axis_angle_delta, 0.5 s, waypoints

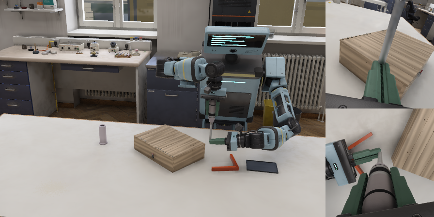R 556 -82 1043, 3 0 -100, -9 -100 0, 32. L 557 -74 895, -8 -98 -16, -100 8 0, 1. Base. Camera 2054 -68 1643, -92 -15 -37, -17 99 1

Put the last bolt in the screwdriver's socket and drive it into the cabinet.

right position: 0.0 0.0 -0.2; rotation: 0.99 -0.16 0.00 0.2; gripper: 0.0
left position: 0.0 0.0 0.1; gripper: 1.3
